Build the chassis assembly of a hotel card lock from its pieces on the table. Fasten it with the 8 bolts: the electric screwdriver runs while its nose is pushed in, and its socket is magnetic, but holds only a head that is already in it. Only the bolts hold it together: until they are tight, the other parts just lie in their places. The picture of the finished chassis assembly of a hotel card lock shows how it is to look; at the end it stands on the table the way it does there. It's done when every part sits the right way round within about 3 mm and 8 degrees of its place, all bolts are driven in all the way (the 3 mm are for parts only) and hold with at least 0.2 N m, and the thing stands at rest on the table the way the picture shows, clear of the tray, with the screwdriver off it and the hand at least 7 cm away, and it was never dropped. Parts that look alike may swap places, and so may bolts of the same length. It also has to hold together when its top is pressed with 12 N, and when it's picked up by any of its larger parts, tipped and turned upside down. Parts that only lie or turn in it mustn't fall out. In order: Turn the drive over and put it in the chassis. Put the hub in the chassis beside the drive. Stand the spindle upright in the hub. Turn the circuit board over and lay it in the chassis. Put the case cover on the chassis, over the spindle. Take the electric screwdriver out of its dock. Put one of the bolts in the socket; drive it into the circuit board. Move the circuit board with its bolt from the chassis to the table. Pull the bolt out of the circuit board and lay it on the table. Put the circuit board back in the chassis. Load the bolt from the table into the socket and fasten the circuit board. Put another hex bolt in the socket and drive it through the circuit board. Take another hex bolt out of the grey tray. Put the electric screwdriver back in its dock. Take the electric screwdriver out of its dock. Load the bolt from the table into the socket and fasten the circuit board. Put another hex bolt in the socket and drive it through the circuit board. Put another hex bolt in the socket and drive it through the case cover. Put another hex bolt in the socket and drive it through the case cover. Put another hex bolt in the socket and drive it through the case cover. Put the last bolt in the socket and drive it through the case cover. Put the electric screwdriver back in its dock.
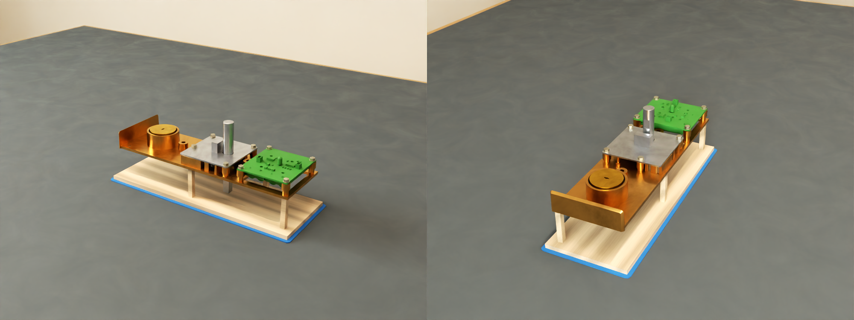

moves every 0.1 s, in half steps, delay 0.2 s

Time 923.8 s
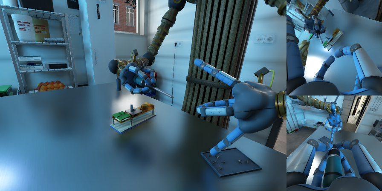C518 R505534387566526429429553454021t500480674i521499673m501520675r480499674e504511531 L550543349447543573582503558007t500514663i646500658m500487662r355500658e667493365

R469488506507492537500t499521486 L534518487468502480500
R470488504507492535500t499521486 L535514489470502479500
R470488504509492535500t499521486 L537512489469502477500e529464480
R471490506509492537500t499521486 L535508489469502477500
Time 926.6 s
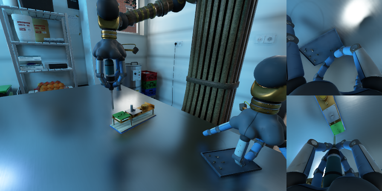C518 R464533390496600502460500408021t500480674i521499673m501520675r480499674e462453494 L581581334501600500587499549008t500514663i646500658m500486663r354500658e679479357

Rt499521486
Rt499521486
Rt499521486
Rt499521486
Rt499521486
Rt499521486
Rt499521486
Rt499521486
Rt499521486
Rt499521486
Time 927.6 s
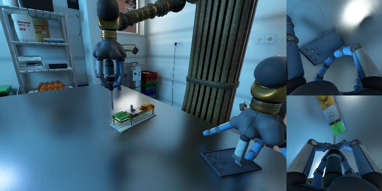C518 R464533390496600502460500408021t500480674i521499673m501520675r480499674e462453494 L581581334501600500587499549008t500514663i646500658m500486663r354500658e679479357

Rt499521486
Rt499521486
Rt499521486
Rt499521486
Rt499521486
Rt499521486
Rt499521486
Rt499521486
Rt499521486
Rt499521486
Rt499521486
Rt499521486
Rt499521486
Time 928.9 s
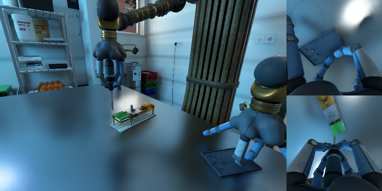C518 R464533390496600502460500408021t500480674i521499673m501520675r480499674e462453494 L581581334501600500587499549008t500514663i646500658m500486663r354500658e679479357

Rt499521486
Rt499521486
Rt499521486
Rt499521486
Rt499521486
Rt499521486
Rt499521486
Rt499521486
Rt499521486
Rt499521486
Rt499521486
Rt499521486
Rt499521486
Rt499521486
Rt499521486
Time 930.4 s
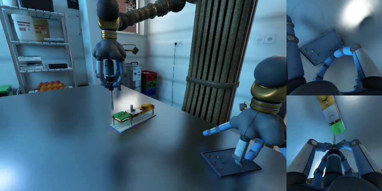C518 R464533390496600502460500408021t500480674i521499673m501520675r480499674e462453494 L581581334501600500587499549008t500514663i646500658m500486663r354500658e679479357

Rt499521486
Rt499521486
Rt499521486
Rt499521486
Rt499521486i473499483
Rt499521486
Rt499521486
Rt499521486i473499482
Rt499521486
Rt499521486
Rt499521486
Rt499521486r529499480
Rt499521486
Rt499521486
Rt499521486
Rt499521486m499471480
Rt499521486
Rt499521486
Rt499521486
Rt499521486
Rt499521486
Rt499521486
Rt499521486
Rt499521486i473500482
Rt499521486
R501504504t499521486
R501516504t499521486e505502495
R501520504t499521486
